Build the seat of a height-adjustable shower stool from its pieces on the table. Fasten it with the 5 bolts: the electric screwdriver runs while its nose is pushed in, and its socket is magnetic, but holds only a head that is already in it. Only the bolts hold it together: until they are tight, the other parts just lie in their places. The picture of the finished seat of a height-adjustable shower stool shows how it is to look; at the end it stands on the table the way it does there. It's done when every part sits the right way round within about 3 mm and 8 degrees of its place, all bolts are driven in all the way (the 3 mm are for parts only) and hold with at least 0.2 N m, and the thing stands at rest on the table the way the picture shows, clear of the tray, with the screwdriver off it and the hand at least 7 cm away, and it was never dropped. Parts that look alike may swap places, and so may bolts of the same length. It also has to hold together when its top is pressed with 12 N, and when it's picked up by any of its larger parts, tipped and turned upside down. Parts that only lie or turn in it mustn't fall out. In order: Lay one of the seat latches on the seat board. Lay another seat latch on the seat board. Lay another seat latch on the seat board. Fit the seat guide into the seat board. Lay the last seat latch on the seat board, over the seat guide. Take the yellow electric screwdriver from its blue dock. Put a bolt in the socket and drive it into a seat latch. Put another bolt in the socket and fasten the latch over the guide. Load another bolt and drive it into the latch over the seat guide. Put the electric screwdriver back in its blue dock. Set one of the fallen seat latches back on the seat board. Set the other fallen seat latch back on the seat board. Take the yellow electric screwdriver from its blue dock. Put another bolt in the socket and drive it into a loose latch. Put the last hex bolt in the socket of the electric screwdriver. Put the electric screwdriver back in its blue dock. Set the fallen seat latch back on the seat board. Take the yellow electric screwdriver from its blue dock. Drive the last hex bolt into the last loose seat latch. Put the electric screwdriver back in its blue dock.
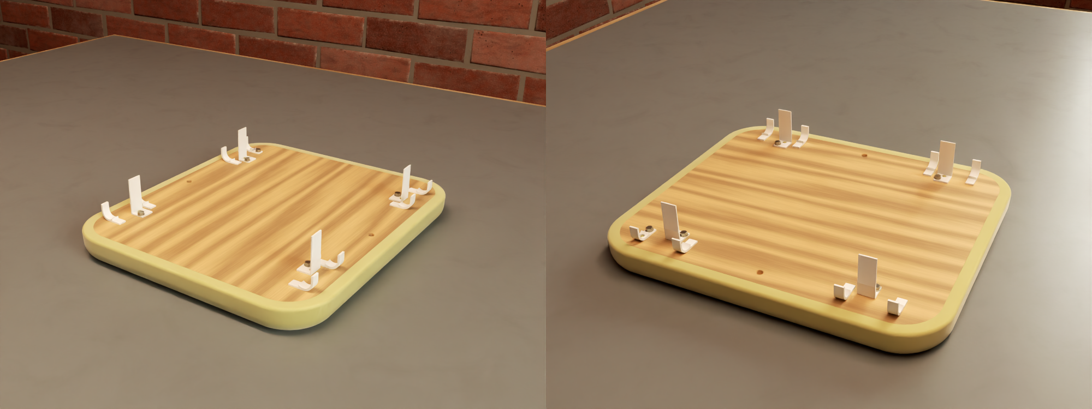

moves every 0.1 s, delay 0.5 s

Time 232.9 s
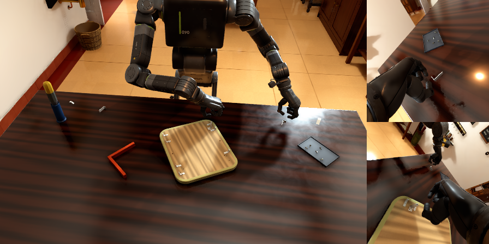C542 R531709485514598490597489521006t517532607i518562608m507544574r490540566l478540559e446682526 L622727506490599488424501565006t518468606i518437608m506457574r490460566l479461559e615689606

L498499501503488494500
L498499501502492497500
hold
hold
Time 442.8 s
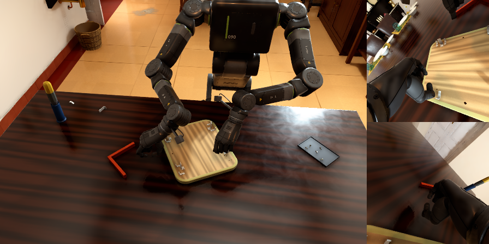C542 R462718435486599499404486477005t518532606i518562608m507543574r490540566l479539560e471672519 L536714443500600499558501581013t518473606i517433607m507456574r490460566l479461560e626667492

B485437500
B484435500
R500499501 B485437500
B485438500
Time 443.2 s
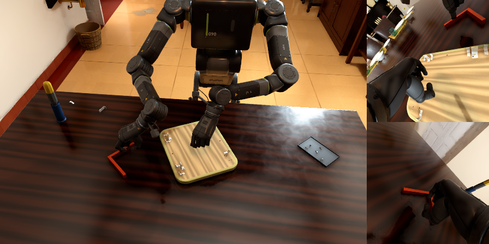C542 R440718443486599499404486477005t518532606i518562608m507543574r490540566l479539560e450672527 L513714451500600499558501581013t518473606i517433607m507456574r490460566l479461560e604667499

B486442500
B487446500
B487449500
B489456500
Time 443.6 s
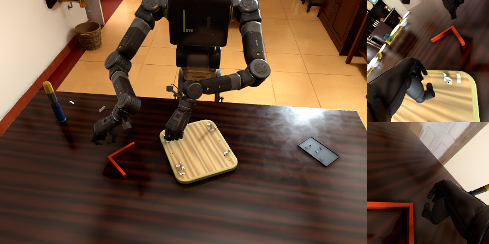C542 R413718452486599499404486477005t518532606i518562608m507543574r490540566l479539560e423672537 L486714461500600499558501581013t518473606i517433607m507456574r490460566l479461560e578667509

B491461500
B492468500
B494476500
B496483500
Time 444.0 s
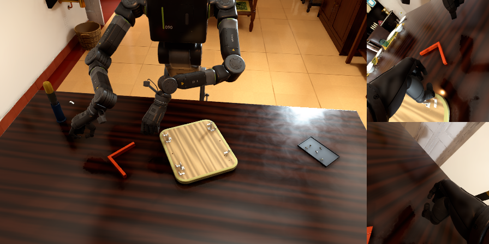C542 R391718460486599499404486477005t518532606i518562608m507543574r490540566l479539560e398672545 L465714469500600499558501581013t518473606i517433607m507456574r490460566l479461560e553667518

B498491500
hold
hold
hold
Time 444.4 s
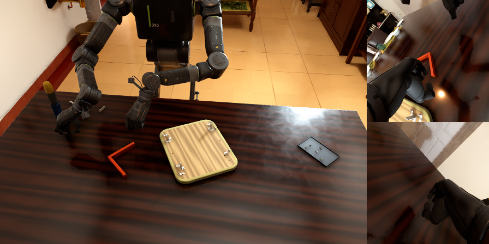C542 R373718467486599499404487477005t518532606i518562608m507543574r490540566l479539560e382672552 L447714475500600499558501581013t518473606i517433607m507456574r490460566l479461560e536667524

hold
hold
hold
hold
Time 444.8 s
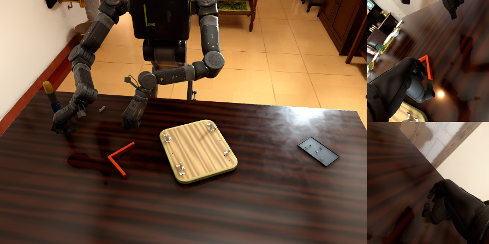C542 R370718468486599499404486477005t518532606i518562608m507543574r490540566l479539560e377672553 L444714476500600499558501581013t518473606i517433607m507456574r490460566l479461560e532667526

hold
hold
hold
hold
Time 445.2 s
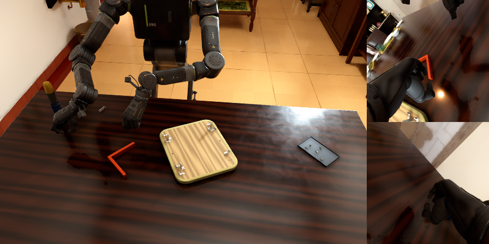C542 R370718468486599499404486477005t518532606i518562608m507543574r490540566l479539560e377672553 L444714476500600499558501581013t518473606i517433607m507456574r490460566l479461560e531667526

hold
hold
hold
hold
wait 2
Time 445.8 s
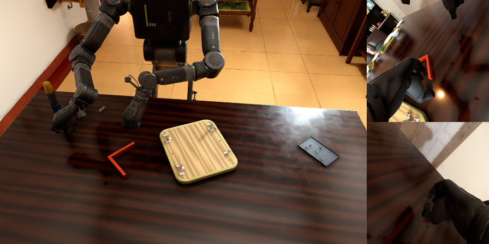C542 R370718468486599499404486477005t518532606i518562608m507543574r490540566l479539560e377672553 L444714476500600499558501581013t518473606i517433607m507456574r490460566l479461560e531667526

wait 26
R504497505500496500500
R507496510500491500500t500501500i500499499
R509495514500486500500
R511494516501483500500i500499500
R511493517501481500500t500502499i500498499l500500499
R511494517501481500500t500504498i501496498m500500498r500500497l500500498
R510495517501482500500t500507497i501493497m500500497l500500497
R508496517501482500500i501495498m500500497r500500497
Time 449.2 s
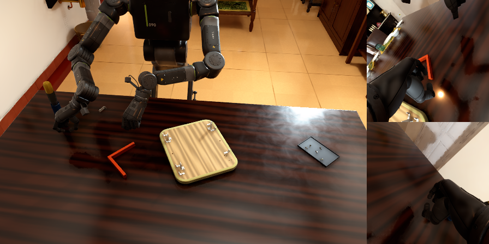C542 R372717470486599498406486469005t518533606i518561608m507543574r490540566l479539560e375673556 L444714476500600499558501581013t518473606i517433607m507456574r490460566l479461560e531667526

R506496518501481500500t500497502i500503502m499500503r500500502l500500502
R505497518501481500500m499500502r500500502l500500502e477490523
R503497518500481500500m500500502r500500502
R502498518500482499500t500499501i499500501m500500501r500500501l500500501
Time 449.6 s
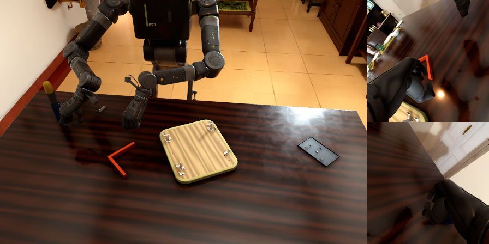C542 R377715477487599496418487444000t518536605i519558606m507543572r490540564l479539558e366674565 L444714477500600499558501581013t518473606i517433607m507456574r490460566l479461560e531667526

R501499518501482499500
R499500519501481500500
R497500519501481500500
R495500519501482500500t500501500
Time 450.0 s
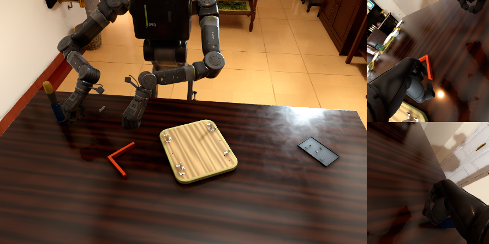C542 R379714485487599494437487424001t518535606i519559607m506543573r490540565l479539559e357671574 L444714477500600499558501581013t518473606i517433607m507456574r490460566l479461560e531667526

R494501518501482500500
R493502519501481500500i500499500
R493502519500481500500t500501499i501497499
R494502519500482499500t500504498i501495497m500500498r500501498l501500498
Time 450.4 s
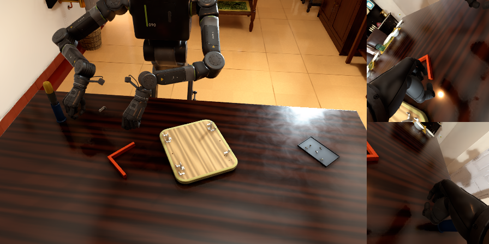C542 R379715492490599492460488409001t518535606i518559608m506543574r490540566l478539560e349666585 L444714476500600499558501581013t518473606i517433607m507456574r490460566l479461560e531667526

R495502519501482499500t500507497i501493496m500500497r500500497l501500497
R494502520501481500500m500500497r500500497
R494502520501481500500t500497502i500503502m500500502r500500502l500500502
R493502520501481500500t500496503i499504503m500500502r500500502l500500502
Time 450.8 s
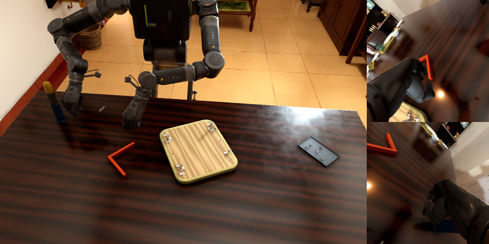C542 R376716500491599491486490402000t518536606i518559608m506543574r490540566l478539560e342657595 L444714476500600499558501581013t518473606i517433607m507456574r490460566l479461560e532667526

R491502519501482500500t500497502m500500502r500500502
R489503519501482500500i500500501m500501501r500500501l500500501
R488504519501481500500
R486505519501481500500t500501500
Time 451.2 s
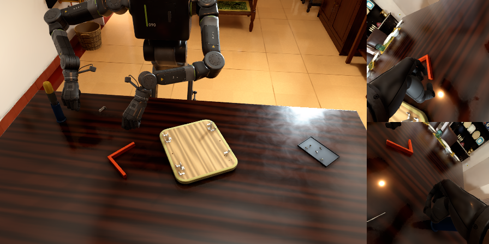C542 R374717509494599490513491401000t518541604i519553605m506543571r490540563l479539557e338648603 L444714476500600499558501581013t518473606i517433607m507456574r490460566l479461560e532667526

R485505520500481500500m500500501
R484506520500481500500i500498500
R482507520501481500500t500505500i500495500
R481507519501481500500
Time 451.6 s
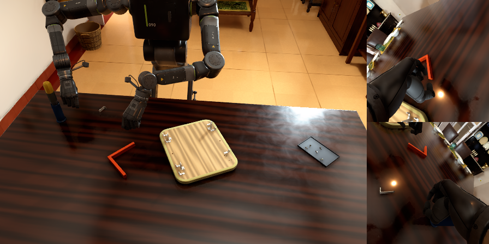C542 R369719517497599491539493408000t518537607i519557608m506543573r490540566l479539559e336640608 L444714476500600499558501581013t518473606i517433607m507456574r490460566l479461560e532667526

R480508519501480500500t500501500i500499500
R479508519500480499500t500503498i501496497m500500499r500500499l500500499
R479508519500482500500t501507495i502491494m500500497r500500497l500500497
R479509519501483500500t502513492i503487492
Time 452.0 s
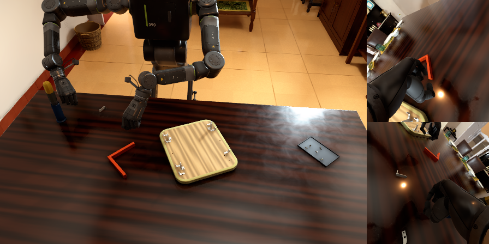C542 R363722524498600491559493420000t518538607i519556608m506544574r490540566l479539560e336637611 L444714477500600499558501581013t518473606i517433607m507456574r490460566l479461560e532667526

R483507516501486500500t502515490i503486490m500500497r500500497l501501497
R489505511501490500500m500500497r500500497l501501498
R495502507500494501500m500500497r500500497l501501498
Rm500500497r500500497l500500498
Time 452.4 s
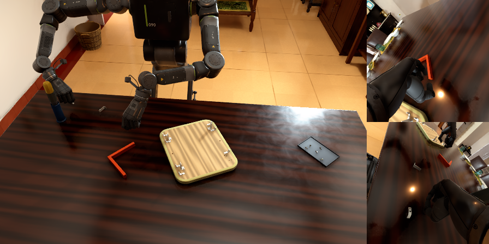C542 R352726534502600492581494442000t517541606i519553608m506543574r490540565l479539559e336638611 L444714477500600499558501581013t518473606i517433607m507456574r490460566l479461560e532667526

Rm500500497r500500497l500500498
R501499500501500500500m500500497r500501497l500500498
Rm500500497l500501498
Rm500500497l500501498
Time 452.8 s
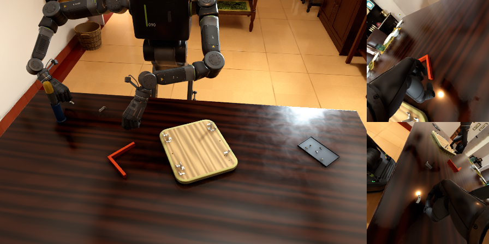C542 R346729540503600494590494457000t517542606i519551607m506544569r490540561l479540555e336641610 L444714477500600499558501581013t518473606i517433607m507456574r490460566l479461560e532667526

Rm500501498r500501499
R501498501
Rm500501499r499501499
Rr499501499
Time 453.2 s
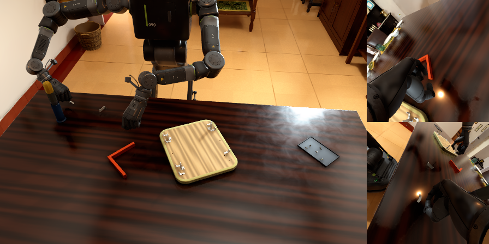C542 R345730540503600494591495458000t517542606i519551607m507544566r490541558l479541553e336641609 L444714477500600499558501581013t518473606i517433607m507456574r490460566l479461560e532667526

Rr500501499
hold
hold
hold
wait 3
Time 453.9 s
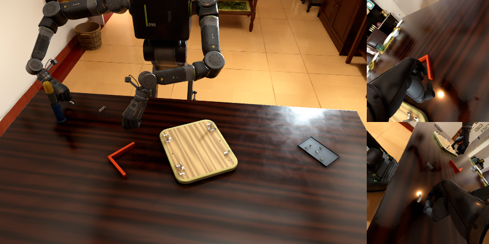C542 R345729540503600494591495458000t517542606i519551607m507545563r490543556l478541551e336642609 L444714477500600499558501581013t518473606i517433607m507456574r490460566l479461560e532667526

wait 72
R504499496500498500500
R507498491500494501500
R509498488499493501500
R508498490500494500500
R506498494
R503499499500499500500
R502499501e500497498
hold
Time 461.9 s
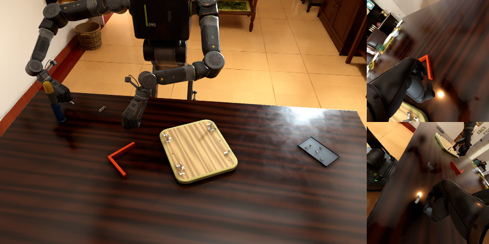C542 R347729537503600494593495463000t517542606i519551607m507545563r490543556l478541551e337643608 L444714477500600499558501581013t518473606i517433607m507456574r490460566l479461560e532667526

R500498500
hold
hold
hold
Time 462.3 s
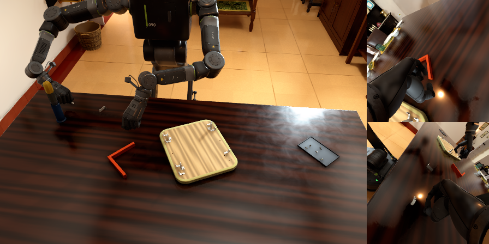C542 R348729535503600494594495467000t517542606i519551607m507545563r490543556l478541551e337646605 L444714476500600499558501581013t518473606i517433607m507456574r490460566l479461560e532667526

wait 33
R502500503
R505506508
R506510511
R504511508
R502511505
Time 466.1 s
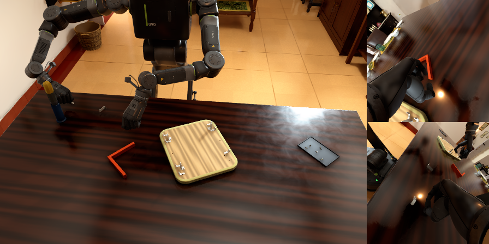C542 R348729535503600494594495467000t517542606i519551607m507545563r490543556l478541551e337645605 L444714476500600499558501581013t518473606i517433607m507456574r490460566l479461560e532667526

R501510502
R501508502
R501504502
R501500503
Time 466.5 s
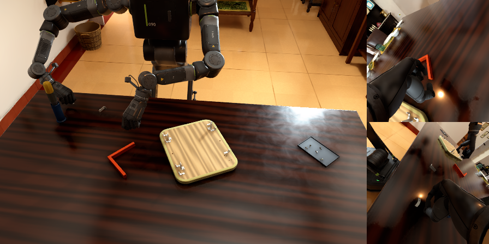C542 R350733538503600494594495467000t517542606i519551607m507545563r490543556l478541551e337645606 L444714476500600499558501581013t518473606i517433607m507456574r490460566l479461560e532667526

R502499504
R502498505
R502497505
R502496505
